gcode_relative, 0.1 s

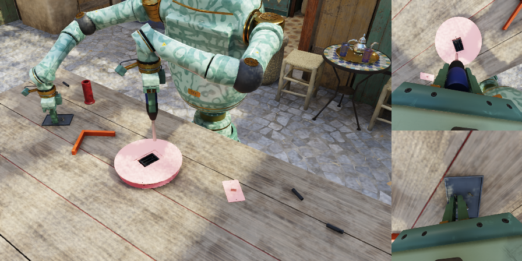R 498 -465 16, 0 0 -100, -66 -75 0, 7. L 462 51 262, 1 0 -100, -71 -70 -1, 37. Base. Camera 1134 675 836, -67 -45 -60, -57 82 1

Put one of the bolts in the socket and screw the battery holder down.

T1 G91 G1 X-0.3 Y-0.2 Z-0.2 A0.0 B0.0 C1.0 S8.3
T2 G91 G1 X0.0 Y0.0 Z0.0 A0.0 B0.0 C0.0 S27.1
